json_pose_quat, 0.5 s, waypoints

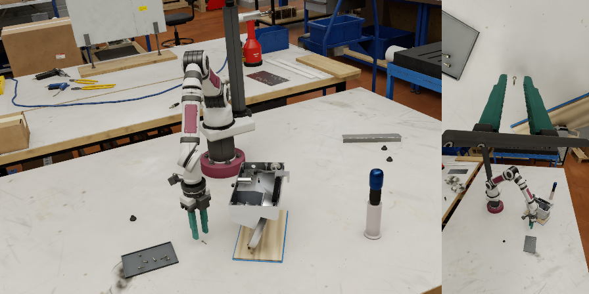R 376 -221 34, -1 0 -100, -38 92 0, 26. Camera 1382 -471 818, -85 29 -45, 37 92 -10
{"arm": {"position": [0.376, -0.221, 0.034], "rotation": [0.003, 0.196, -0.981, 0.002], "gripper": 0.026}}

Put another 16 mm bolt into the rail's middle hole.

{"arm": {"position": [0.377, -0.221, 0.012], "rotation": [0.000, 0.191, -0.982, 0.002], "gripper": 0.013}}
